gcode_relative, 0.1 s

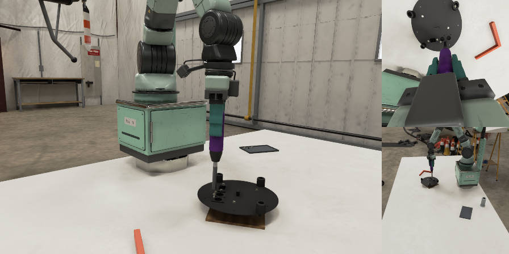R 368 -108 966, 0 0 -100, 61 -80 0, 33. Camera 806 -572 1091, -74 65 -19, 66 75 2

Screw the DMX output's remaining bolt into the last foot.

G91 G1 X0.8 Y-0.4 Z-1.2 A0.0 B0.0 C0.0 S0.0
